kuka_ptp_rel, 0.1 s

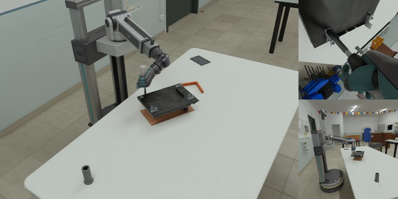R joints 20 78 50 -68 -84 -3, 439 -362 204, -80 -57 -18, 59 -69 -42, 0, tips 36 66 101, 19 31 74, 6 29 74, -9 26 69, -21 27 69. Torso joints 675. Base. Camera 1379 -1503 1103, -49 66 -57, 82 56 -4

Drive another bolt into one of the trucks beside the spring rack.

PTP_REL {A1 -0.02, A2 -0.15, A3 0.3, A4 -0.01, A5 0.04, A6 0.14}
